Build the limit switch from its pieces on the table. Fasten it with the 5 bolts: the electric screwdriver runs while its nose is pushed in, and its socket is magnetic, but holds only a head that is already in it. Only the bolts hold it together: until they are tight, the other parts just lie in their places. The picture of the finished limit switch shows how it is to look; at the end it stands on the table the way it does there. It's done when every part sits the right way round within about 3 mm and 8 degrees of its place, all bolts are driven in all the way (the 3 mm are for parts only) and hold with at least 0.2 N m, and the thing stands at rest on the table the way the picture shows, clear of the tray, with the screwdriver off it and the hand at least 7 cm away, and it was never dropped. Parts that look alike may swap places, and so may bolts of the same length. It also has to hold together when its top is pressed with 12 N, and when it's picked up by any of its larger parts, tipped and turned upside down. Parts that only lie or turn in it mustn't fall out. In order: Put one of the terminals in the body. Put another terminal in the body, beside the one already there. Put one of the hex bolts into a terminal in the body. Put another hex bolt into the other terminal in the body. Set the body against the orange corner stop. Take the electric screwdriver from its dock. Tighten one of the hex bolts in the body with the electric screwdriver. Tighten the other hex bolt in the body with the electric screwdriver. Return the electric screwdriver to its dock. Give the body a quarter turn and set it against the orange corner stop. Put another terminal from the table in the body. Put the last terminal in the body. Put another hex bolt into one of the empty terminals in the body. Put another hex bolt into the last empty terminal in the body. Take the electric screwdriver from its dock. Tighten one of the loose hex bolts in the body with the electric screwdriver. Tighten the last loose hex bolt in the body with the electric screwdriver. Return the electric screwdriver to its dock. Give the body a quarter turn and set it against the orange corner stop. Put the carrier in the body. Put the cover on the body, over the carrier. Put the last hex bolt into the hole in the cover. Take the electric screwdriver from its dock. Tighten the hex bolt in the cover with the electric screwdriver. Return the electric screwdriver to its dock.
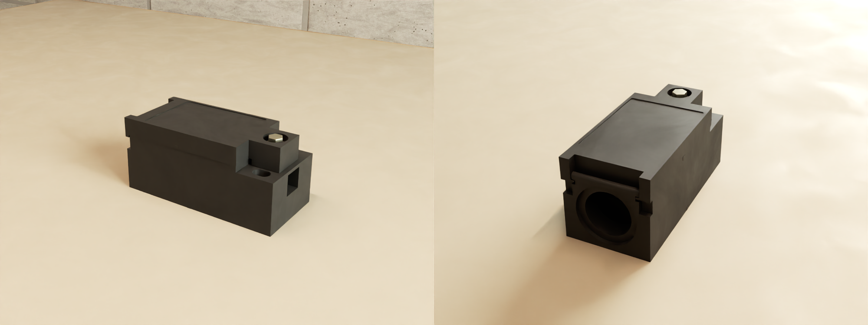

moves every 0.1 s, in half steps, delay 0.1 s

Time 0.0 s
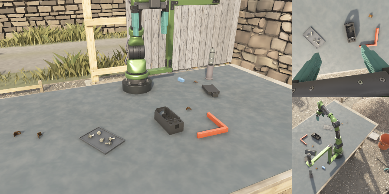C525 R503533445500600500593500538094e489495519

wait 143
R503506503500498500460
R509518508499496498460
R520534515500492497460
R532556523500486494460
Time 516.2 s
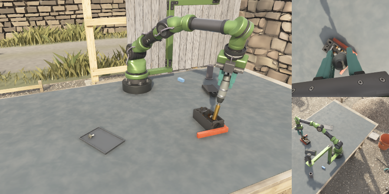C525 R574580444502595532588513455030e522532484

R500500497500500500500
R500496500
R500492500502500499500
R493486498503500495500
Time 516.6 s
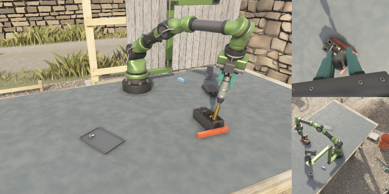C525 R574580444502595532588513455030e522533484

R488484495504500489500
R482482494504500486500
R478482492504500483500
R477482491506500482500
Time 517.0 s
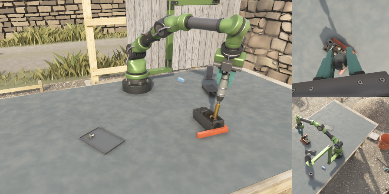C525 R572577443509593535589508455030e518530483

R475484489506500485500
R480488488504500492500
R484488490502500496500
R491492492
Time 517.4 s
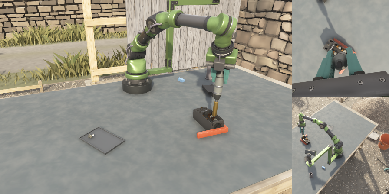C525 R567574441519590538589500455030e511527482

hold
hold
hold
hold
hold
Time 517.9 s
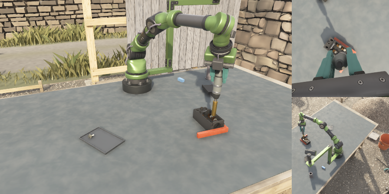C525 R566574440519590538589500455030e511528481

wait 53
R500504503502500496500
R502512506502500490500e475494495
R505518506504500489500
R501522504504500492500
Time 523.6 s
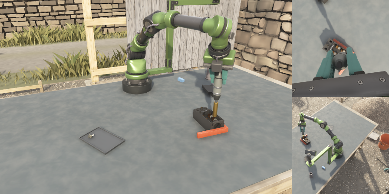C525 R566575441523589540589497455030e508527481

R500520503502500496500
hold
R500500500
hold
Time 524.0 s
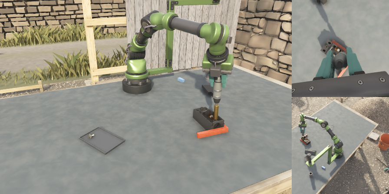C525 R567579441526588541589495455030e505527480

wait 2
R500502500
R500502500500498500500
R500504500
hold
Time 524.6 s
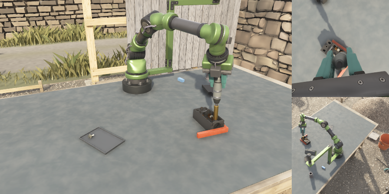C525 R566579441525588541589495456030e506527480

R498504501
hold
R499506498
R499508498
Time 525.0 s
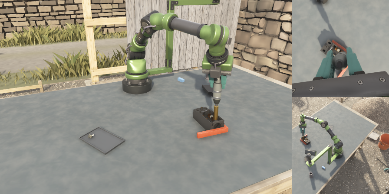C525 R566580441526587541590494456030e505527480

R500510500
R500510500
R498510501
R497510500498500501500
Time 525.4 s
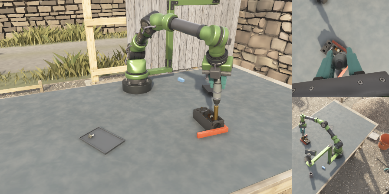C525 R567580441526587542590494456030e505527480

hold
hold
hold
hold
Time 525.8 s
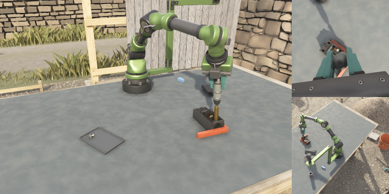C525 R567580441527587540590493456030e505526480

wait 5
R500508503500500506500
R504508505
R505510503499500508500
R508508504499498508500
R507508505499498508500
